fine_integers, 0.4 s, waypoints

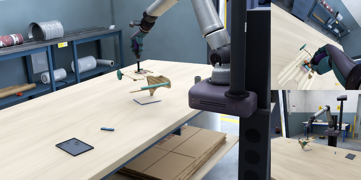R 626 -155 286, 1 -1 -100, 96 -29 2, 26, tips 15 25 124, 21 66 125, 5 66 125, -12 61 122, -28 62 109. Base. Camera -511 1321 622, 60 -75 -28, -79 -60 -6
62602,-15507,28596,25046,18656,41,2587,1547,2515,12413,2104,6600,12510,469,6604,12492,-1247,6083,12192,-2754,6237,10926,0,0,0

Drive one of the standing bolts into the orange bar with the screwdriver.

64684,-16941,30196,25031,18649,-57,1054,1873,5992,11104,1963,4583,11745,491,5614,12076,-1249,6078,12195,-2748,6233,10928,0,5,0
